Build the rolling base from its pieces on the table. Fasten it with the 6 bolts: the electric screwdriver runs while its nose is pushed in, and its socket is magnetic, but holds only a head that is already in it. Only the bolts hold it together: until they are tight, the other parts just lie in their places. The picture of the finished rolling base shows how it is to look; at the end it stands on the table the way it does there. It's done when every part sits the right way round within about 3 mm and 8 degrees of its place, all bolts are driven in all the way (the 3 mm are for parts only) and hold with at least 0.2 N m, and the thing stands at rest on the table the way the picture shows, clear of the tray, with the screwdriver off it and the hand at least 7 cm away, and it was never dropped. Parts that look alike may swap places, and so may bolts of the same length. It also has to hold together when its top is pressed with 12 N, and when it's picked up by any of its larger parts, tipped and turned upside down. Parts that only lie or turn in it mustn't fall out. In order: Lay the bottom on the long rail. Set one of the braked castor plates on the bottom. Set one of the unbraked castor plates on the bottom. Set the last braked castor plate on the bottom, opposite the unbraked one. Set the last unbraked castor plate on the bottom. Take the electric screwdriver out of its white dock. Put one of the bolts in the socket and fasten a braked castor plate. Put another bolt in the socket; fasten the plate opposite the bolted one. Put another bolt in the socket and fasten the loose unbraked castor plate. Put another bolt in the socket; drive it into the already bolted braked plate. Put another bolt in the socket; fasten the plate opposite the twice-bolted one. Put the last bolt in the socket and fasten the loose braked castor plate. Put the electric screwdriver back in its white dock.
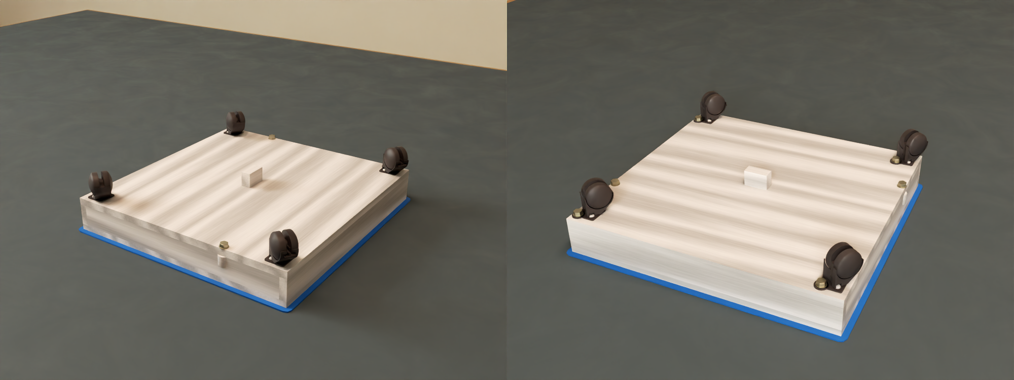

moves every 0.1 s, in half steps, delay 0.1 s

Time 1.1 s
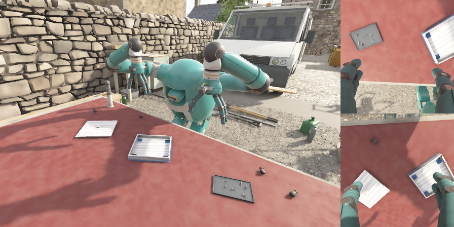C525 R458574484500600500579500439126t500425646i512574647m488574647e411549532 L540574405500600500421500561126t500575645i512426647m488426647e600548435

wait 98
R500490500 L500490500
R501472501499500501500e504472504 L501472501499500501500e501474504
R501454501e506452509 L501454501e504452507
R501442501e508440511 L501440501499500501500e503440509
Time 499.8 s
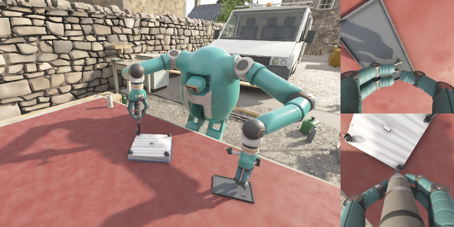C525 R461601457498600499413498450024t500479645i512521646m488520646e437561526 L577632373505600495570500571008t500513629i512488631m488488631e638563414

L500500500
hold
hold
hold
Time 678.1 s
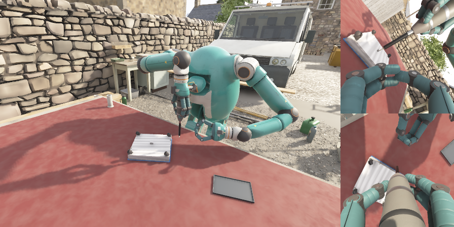C525 R511585422500600498537498407024t500479645i512521647m488519646e471540486 L537606434401501517508416553000t500505630i512496630m488496631e662593453

R453520448500564500500e519498490 L521472490
R457522455499558501500 L514484495
R471526467499540501500 L507492499
R483528480499524501500
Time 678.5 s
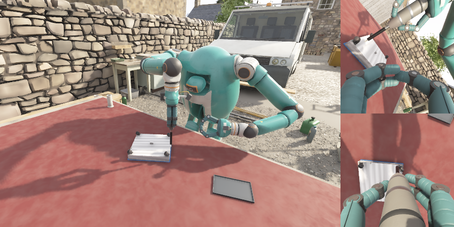C525 R503590414500600499503499400024t500479645i512521647m488519646e475541483 L540603433401501517509416553000t500505630i512496630m488496631e665590453

R492524491
R497518497
hold
hold
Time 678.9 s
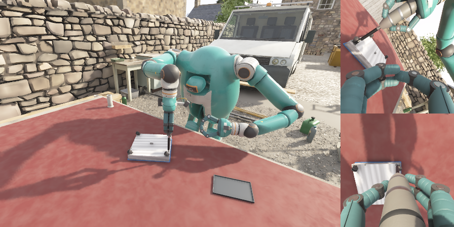C525 R502595412499600498498498400024t500479645i512521647m488519646e476543483 L540603433401501517509416553000t500505630i512496630m488496631e665590453

hold
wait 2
R501498501500502500500
hold
R500498500
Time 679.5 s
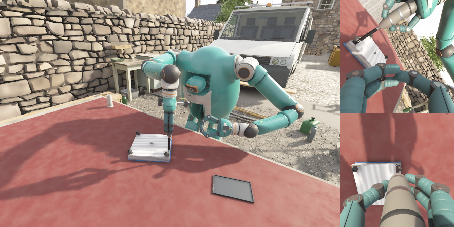C525 R502595412499600498497498400024t500479645i512521647m488519646e475543483 L540603433401501517509416553000t500505630i512496630m488496631e665590453

hold
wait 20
R500504503
R500512503
R500514503
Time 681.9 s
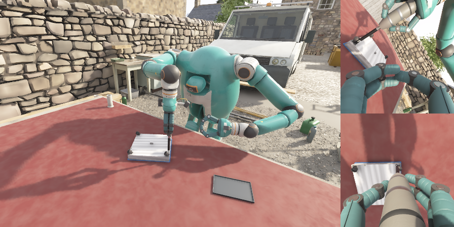C525 R502596413499600498497498400024t500479645i512521647m488519646e475544483 L540603433401501517509416553000t500505630i512496630m488496631e665590453

R501510501
R500506500i500479491
R501504499
R501504501
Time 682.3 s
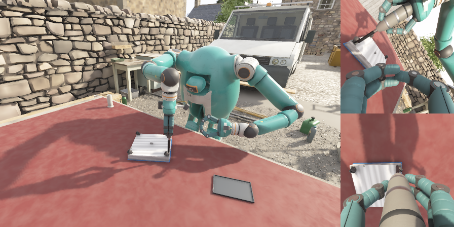C525 R502598413499600498497498400024t500479645i512521646m488519646e475545484 L540603433401501517509416553000t500505630i512496630m488496631e665590453

R501502501
R500500500
R501500499
hold
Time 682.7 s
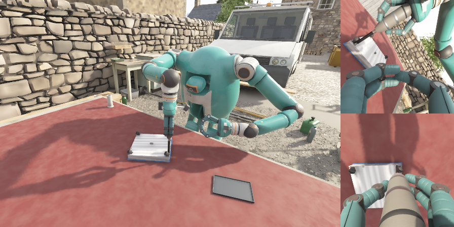C525 R502599413499600498497498400024t500479645i512521646m488519646e475546483 L540603433401501517509416553000t500505630i512496630m488496631e665590453

R501500501
R500500503
hold
R499500501
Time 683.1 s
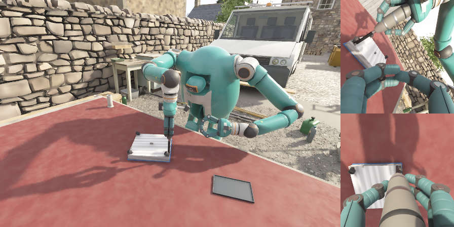C525 R502600413499600498497498400024t500479645i512521646m488519646e475546484 L540603433401501517509416553000t500505630i512496630m488496631e665590453

hold
R499500499
hold
R500500497
